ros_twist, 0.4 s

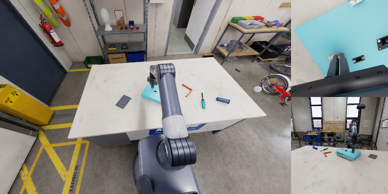R 684 2 83, -1 1 -100, -61 -79 0, 6. Base. Head -6 54. Camera 15 146 842, 58 -6 -81, -10 -99 0

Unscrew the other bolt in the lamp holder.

twist: {linear: {x: -0.001, y: 0.000, z: 0.000}, angular: {x: 0.00, y: 0.00, z: 0.00}}
gripper: {position: 0.021}
cmd_vel: {linear: {x: 0.000, y: 0.000}, angular: {z: 0.000}}
head: {pan: 0.00, tilt: 0.00}
